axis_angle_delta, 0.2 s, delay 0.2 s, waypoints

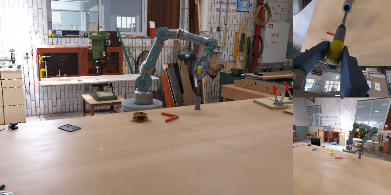R 396 294 289, 33 -55 -77, 86 51 0, 34. Base. Camera 2068 -883 534, -89 40 -22, 41 91 1

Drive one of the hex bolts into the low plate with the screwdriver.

position: 0.0 0.0 0.2; rotation: -0.43 -0.90 -0.10 0.2; gripper: 0.0
base: 0.0 0.0 0.0
